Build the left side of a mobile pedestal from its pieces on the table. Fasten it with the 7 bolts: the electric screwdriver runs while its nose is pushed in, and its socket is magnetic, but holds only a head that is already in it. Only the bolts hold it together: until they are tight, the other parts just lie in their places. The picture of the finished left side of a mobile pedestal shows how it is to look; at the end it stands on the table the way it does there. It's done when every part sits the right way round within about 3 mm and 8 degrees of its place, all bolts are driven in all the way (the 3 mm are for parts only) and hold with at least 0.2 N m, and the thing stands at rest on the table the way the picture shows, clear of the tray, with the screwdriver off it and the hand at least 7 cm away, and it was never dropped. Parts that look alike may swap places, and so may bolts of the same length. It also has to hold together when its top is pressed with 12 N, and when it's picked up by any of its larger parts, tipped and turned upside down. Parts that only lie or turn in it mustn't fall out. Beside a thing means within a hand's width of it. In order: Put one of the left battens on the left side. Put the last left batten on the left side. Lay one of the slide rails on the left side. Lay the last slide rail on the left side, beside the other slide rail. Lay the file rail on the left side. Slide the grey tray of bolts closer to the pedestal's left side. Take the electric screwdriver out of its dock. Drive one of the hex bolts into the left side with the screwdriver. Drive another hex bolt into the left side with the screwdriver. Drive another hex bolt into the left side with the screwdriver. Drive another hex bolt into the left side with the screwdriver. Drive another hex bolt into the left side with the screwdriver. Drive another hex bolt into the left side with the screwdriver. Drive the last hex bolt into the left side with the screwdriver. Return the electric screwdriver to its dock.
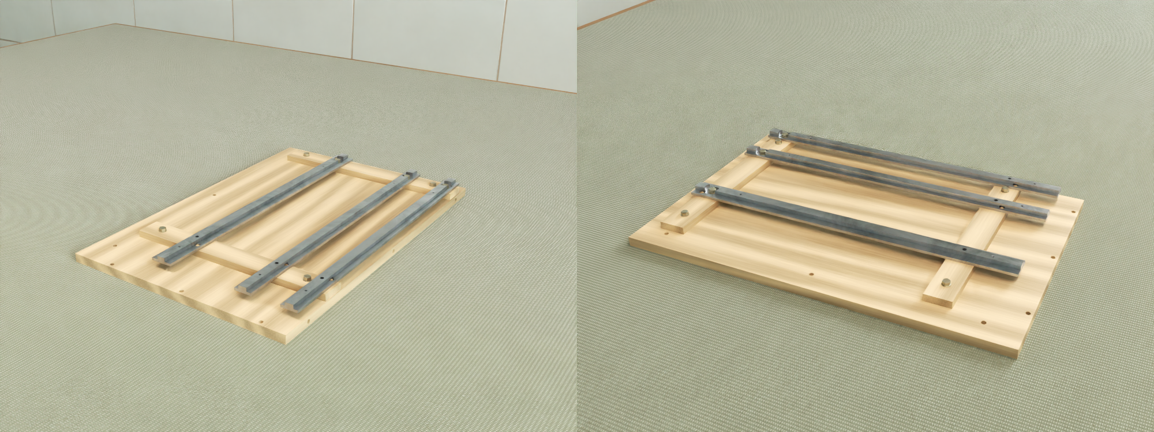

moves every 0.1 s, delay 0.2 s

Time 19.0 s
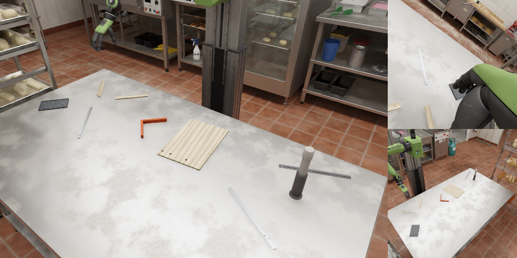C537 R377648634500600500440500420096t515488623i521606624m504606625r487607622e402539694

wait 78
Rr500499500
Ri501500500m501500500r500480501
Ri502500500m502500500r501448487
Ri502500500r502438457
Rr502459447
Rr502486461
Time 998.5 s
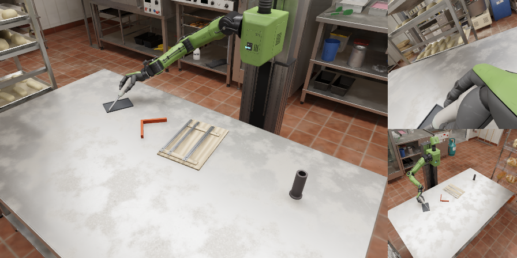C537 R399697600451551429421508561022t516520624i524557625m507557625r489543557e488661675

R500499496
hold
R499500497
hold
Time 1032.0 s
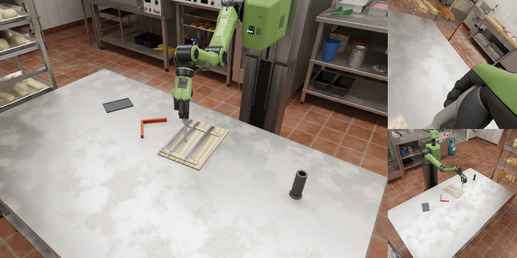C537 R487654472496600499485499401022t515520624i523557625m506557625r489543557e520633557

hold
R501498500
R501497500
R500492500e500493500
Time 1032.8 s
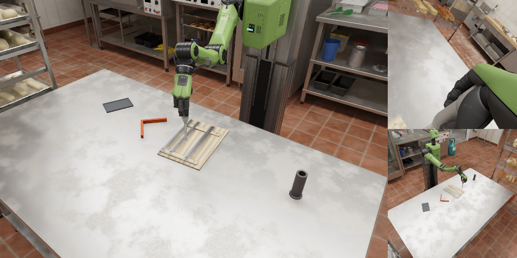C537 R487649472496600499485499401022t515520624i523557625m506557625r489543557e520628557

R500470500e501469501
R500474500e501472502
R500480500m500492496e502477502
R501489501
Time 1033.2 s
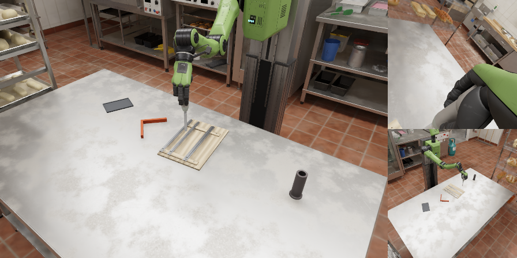C537 R487637472496600499485499401022t515520624i523557625m506557625r489543557e519617557

hold
hold
hold
hold
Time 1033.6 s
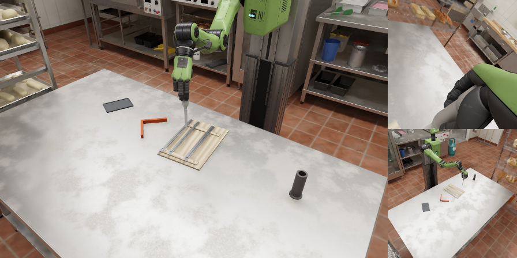C537 R487635472496600499485499401022t515520624i523557625m507557625r489543557e520614557

hold
R500498500
hold
hold
hold
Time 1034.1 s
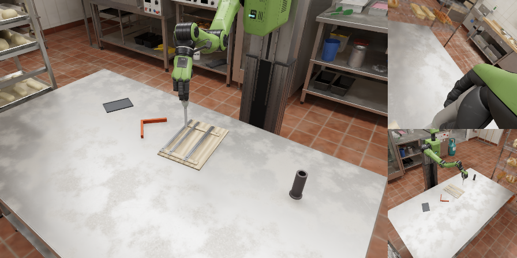C537 R487634472496600499485499401022t515520624i523557625m507557625r489543557e520614557

R496499502500501500500
R491500505500502501500
R485501508501502501500
R480502510501503502500
R473502513502504502500
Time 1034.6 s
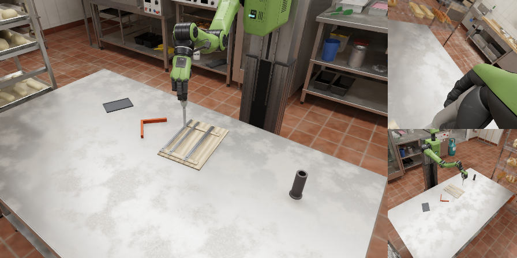C537 R485635473495600499484499401022t515520624i523557625m507557625r489543557e518614558

R466504517502506502500
R464504519502506503500
R466504519502505503500
R474502516502504502500
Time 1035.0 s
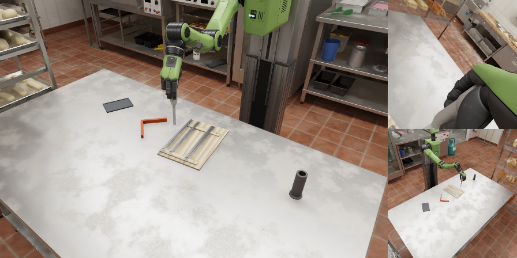C537 R473637479492600502477501403022t515520624i523557625m507557625r489543557e512615561

R482501511502503501500
R491500506501502501500
hold
hold
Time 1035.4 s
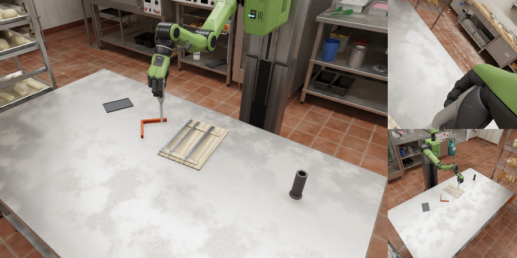C537 R463638485490599506472503404022t515520624i523557625m507557625r489543557e508616563

R500498501
hold
hold
R500499500
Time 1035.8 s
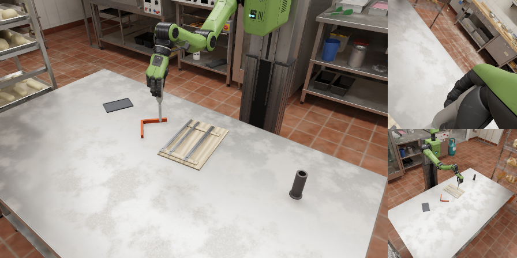C537 R462638485490599505471502404022t515520624i523557625m507557625r489543557e508616564

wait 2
R502498499t502520496 B500500504
R505498496500499500500 B500500512
R512499489500497500500 B500500525
R520499482500495500500 B500500537
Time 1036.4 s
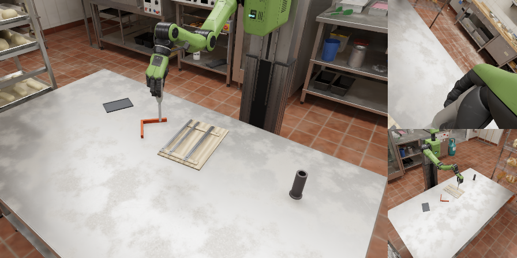C537 R463638484490599505472502404022t515520624i523557625m507557625r489543557e508616562

R526498478499494499500 B500500548
R526498479499494499500 B500500557
R525498483500495499500 B500500564
R522498487500495500500 B500500571
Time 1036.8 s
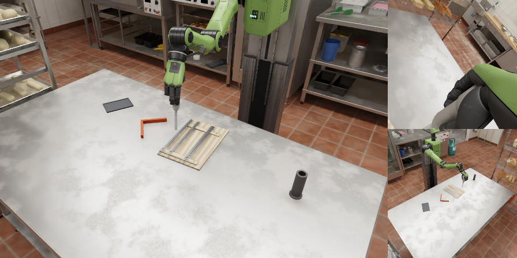C537 R488638464490599503490502400022t516520624i523557625m507557625r489543557e521612549

R521499490500496500500 B500500576
R519499492500497500500 B500500580
R515498495499498500500 B500500582
R510498498499498500500 B500500582
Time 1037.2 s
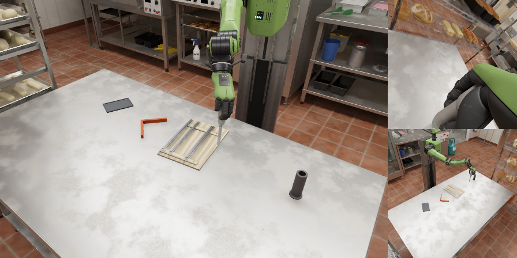C537 R532638442490600501518502402022t516520624i523557625m507557625r489543557e541607534

B500500580
R499498501500500500500 B500500577
R493498502500501500500 B500500571
R488498502500502500500 B500500563
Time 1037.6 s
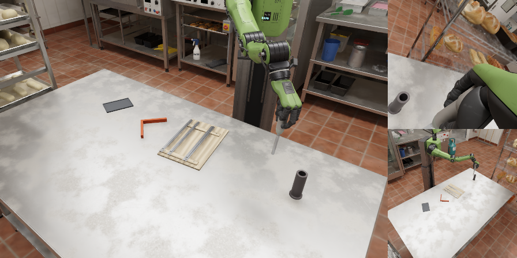C537 R578638434491600498543502410022t516520624i523557625m507557625r489543557e563607525

R482499501500503500500 B500500555
R477499500500504500500 B500500546
R474499500500505500500i498491497 B500500535
R471499499500505500500 B500500523
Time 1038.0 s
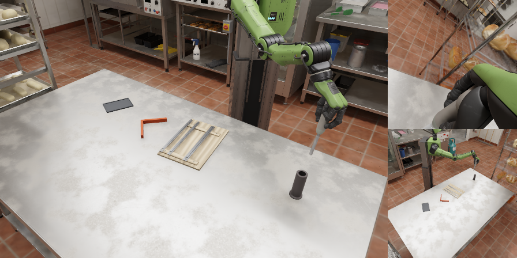C537 R606638434491600496555502417022t516520624i523557625m507557625r489543557e575609522

R467499499499506501500 B500500511
R467499499500506501500
R471499499500505501500
R481499500500503501500i499491496
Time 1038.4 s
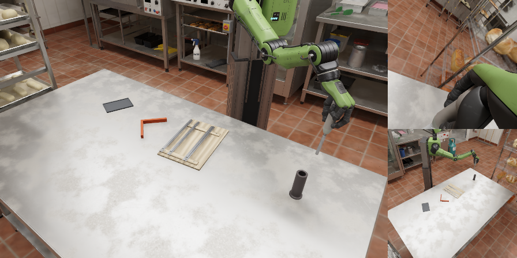C537 R604638435490599496553502415022t516520624i523557625m507557625r489543557e574614521

R491499500
R496498500500501500500
hold
hold
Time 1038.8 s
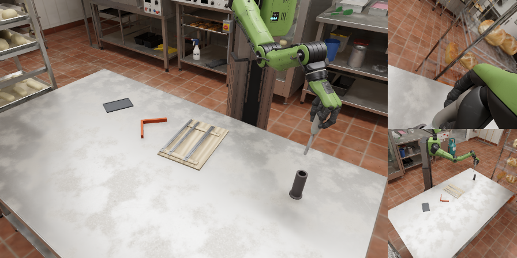C537 R597638434489599496550502413021t516520624i524557625m507557625r489543557e571616521

hold
hold
hold
hold
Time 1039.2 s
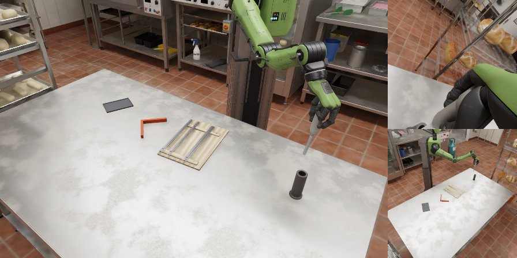C537 R596638434489599496549502413021t516520624i524557625m507557625r489543557e571616521

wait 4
R500495499500501500500
R499491497500502499500
R497486494500503499500
R496481492499504498500
R495475489499506498500
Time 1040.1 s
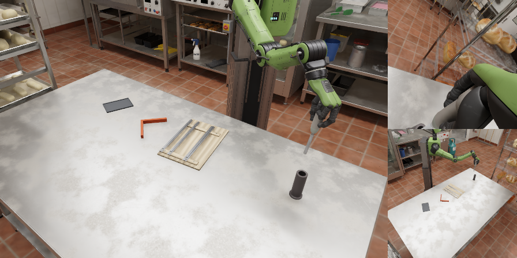C537 R596635433490599497547502412021t516520624i524557625m507557625r489543557e571614520

R495470487499507497500
R494468487499507497500
R494471489499507497500
R494476492499505498500
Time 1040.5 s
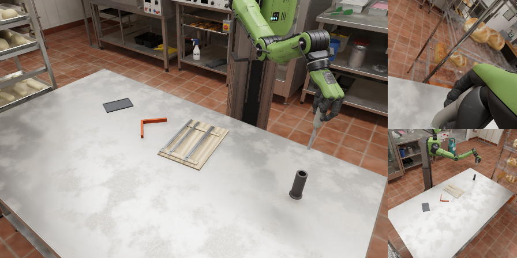C537 R594624428493600496539499408021t516520624i524557625m507557625r489543557e569605516

R496483494499504499500
R498491497500502499500
hold
hold
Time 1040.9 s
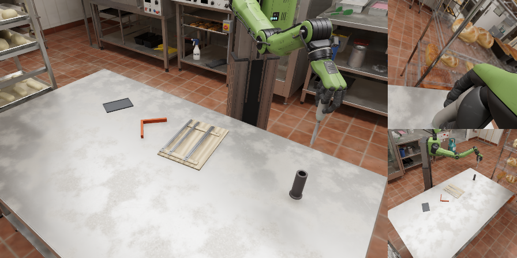C537 R592617425496600496533497406021t516520624i524557625m507557625r489543557e568599514

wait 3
R500498501
R500499501
R500504501
R500511501e500512500
R500518500e500520499
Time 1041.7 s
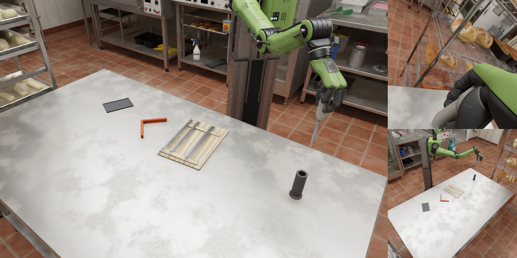C537 R592617425496600496533497406021t516520624i524557625m507557625r489543557e568599514

R500524500e500527499
R500527500e500530499
R500531501e500533499
R500532500e500535498
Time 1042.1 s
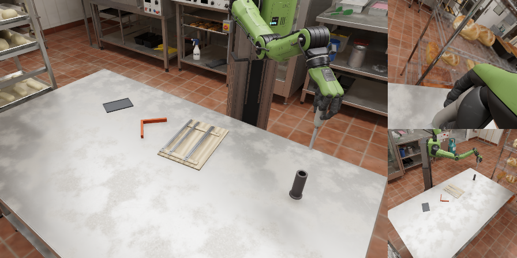C537 R592626425496600496533497406021t516520624i524557625m507557625r489543557e568609514

R500530500e500535498
R500528500e501533497
R501523500e501530496
R501517500e501524496
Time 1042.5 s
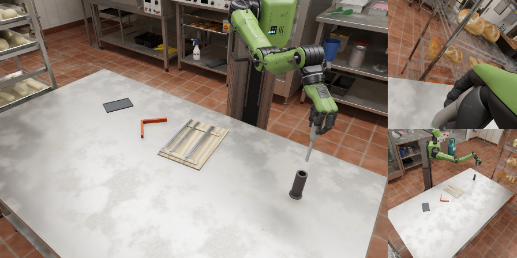C537 R592640425496600495533497406021t516520624i524557625m507557625r489543557e568622515

R501509500e501516496
hold
hold
R500497501
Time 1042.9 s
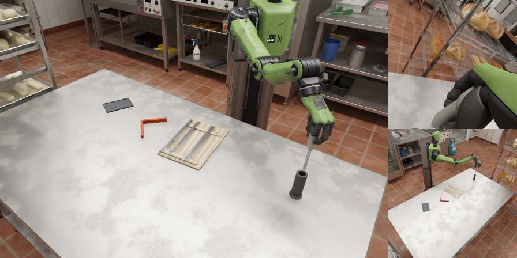C537 R592647425496600496533497406021t516520624i524557625m507557625r489543557e568628514

hold
hold
hold
hold
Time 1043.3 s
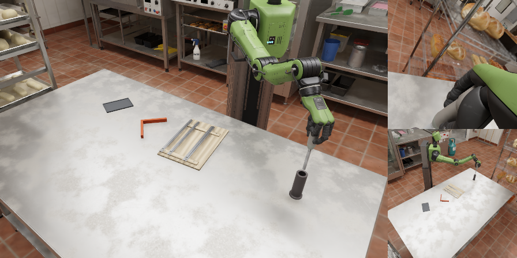C537 R592646425496600496533497406021t516520624i524557625m507557625r489543557e568627514

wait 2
R500500500
R499505500
R499512499
R500520500
